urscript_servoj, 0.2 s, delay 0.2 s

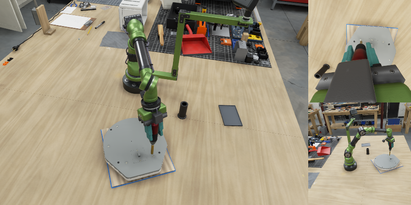R joints -8 30 16 76 -23 71 -40, 502 190 205, 19 17 -97, 67 -74 0, 35. Camera 1027 252 896, -70 -10 -70, -18 98 5
servoj([-0.1421, 0.5305, 0.2714, 1.3224, -0.3938, 1.2451, -0.7024])
rq_move(159)

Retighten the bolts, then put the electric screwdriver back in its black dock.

servoj([-0.0134, 0.4454, 0.2723, 1.4050, -0.3450, 1.2603, -0.8415])
rq_move(181)
